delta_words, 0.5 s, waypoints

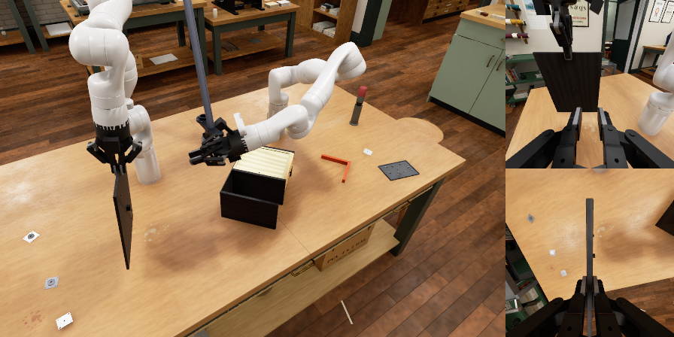R -336 551 623, -13 99 -2, 97 14 22, 7. L -150 603 731, -94 27 -21, -22 0 98, 24. Camera 932, 1 66 75, 100 -2 0

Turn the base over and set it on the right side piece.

R right 31 up 66 away 68 tipaway 4 tipright 21 close 7 L left 21 down 5 near 6 ccw 1 tipleft 1 close 1
